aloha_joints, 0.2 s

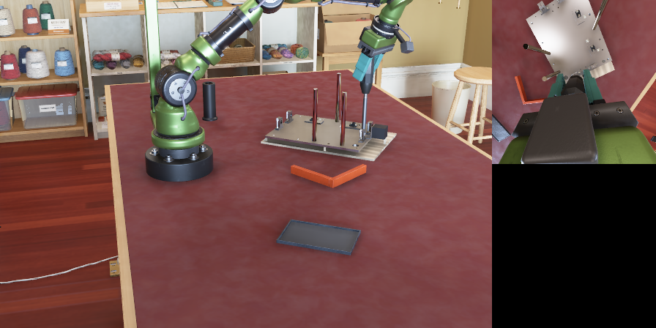R joints -8 46 -27 54 -101 -125 88, 497 35 206, -22 32 -92, 83 56 0, 37. Camera -162 -1522 617, 20 91 -37, 98 -22 -1
[-0.148, 0.802, -0.464, 0.937, -1.761, -2.186, 1.535, 0.39]

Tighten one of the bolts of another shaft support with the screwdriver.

[-0.148, 0.802, -0.464, 0.936, -1.761, -2.188, 1.537, 0.22]
